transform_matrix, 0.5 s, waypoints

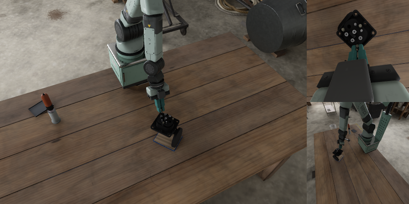R 397 -43 183, 36 0 -93, -2 -100 0, 8. Camera 1028 -410 1113, -57 29 -77, 44 90 2
matrix: 0.932 -0.016 0.363 0.397 -0.016 -1.000 -0.002 -0.043 0.363 -0.004 -0.932 0.183; gripper: 0.008

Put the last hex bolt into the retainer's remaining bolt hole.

matrix: 0.919 -0.020 0.394 0.400 -0.013 -1.000 -0.019 -0.043 0.395 0.012 -0.919 0.177; gripper: 0.000
